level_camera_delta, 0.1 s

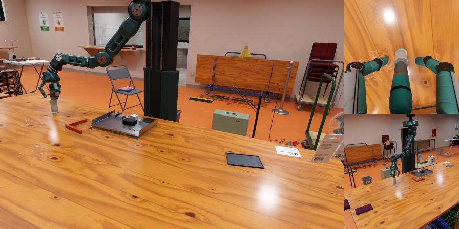R -740 379 1322, -3 100 2, 94 3 35, 70, tips 0 -44 151, 37 21 151, -37 22 151. Base. Camera 494, 2 34 94, 100 -5 0

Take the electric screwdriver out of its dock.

R499507499501500501499t500500500i500500500m500500500 B500500500
